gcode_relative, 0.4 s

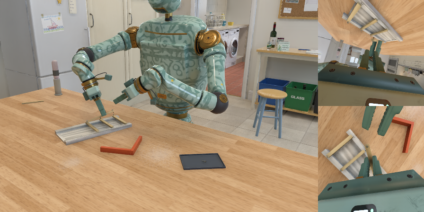R 550 -31 854, -11 39 -92, 68 71 21, 11. L 513 24 914, 21 -80 -56, 96 28 -4, 13. Base. Camera 1316 823 1286, -76 -55 -33, -59 81 1

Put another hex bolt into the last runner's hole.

T1 G91 G1 X18.3 Y-18.1 Z-4.0 A-3.9 B-8.8 C22.6 S0.0
T2 G91 G1 X-2.4 Y6.5 Z9.9
